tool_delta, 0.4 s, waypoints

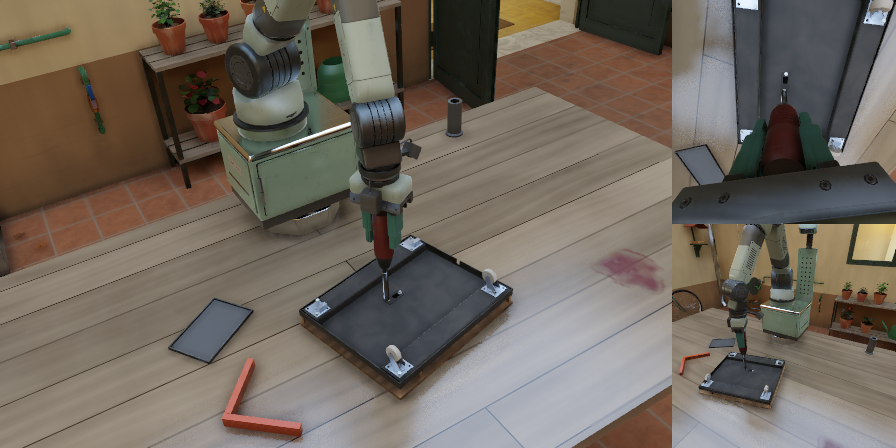R 23 685 905, 0 100 0, 86 0 -51, 35. Camera 869, -5 58 81, 100 9 0

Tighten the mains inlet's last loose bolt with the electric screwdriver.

R498500498500499500465
